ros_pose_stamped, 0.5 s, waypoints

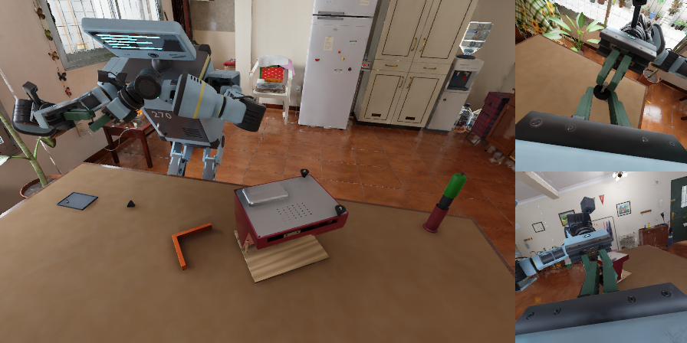R 551 -11 372, 0 100 8, 100 0 0, 8. L 549 9 343, 26 -78 -57, -95 -31 0, 28. Base. Camera 1137 600 649, -82 -15 -55, -20 98 3
right_pose: {position: {x: 0.5513, y: -0.0109, z: 0.3716}, orientation: {x: -0.480, y: -0.478, z: -0.521, w: 0.519}}
right_gripper: {position: 0.0083}
left_pose: {position: {x: 0.5489, y: 0.0085, z: 0.3429}, orientation: {x: 0.717, y: -0.519, z: 0.378, w: 0.272}}
left_gripper: {position: 0.0278}
base: {forward: 0.0000, left: 0.0000, turn_left: 0.000}

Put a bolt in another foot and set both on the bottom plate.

right_pose: {position: {x: 0.5515, y: -0.0109, z: 0.3653}, orientation: {x: -0.477, y: -0.472, z: -0.524, w: 0.525}}
right_gripper: {position: 0.0002}
left_pose: {position: {x: 0.5488, y: 0.0086, z: 0.3428}, orientation: {x: 0.717, y: -0.519, z: 0.377, w: 0.272}}
left_gripper: {position: 0.0005}
base: {forward: 0.0000, left: 0.0001, turn_left: 0.000}
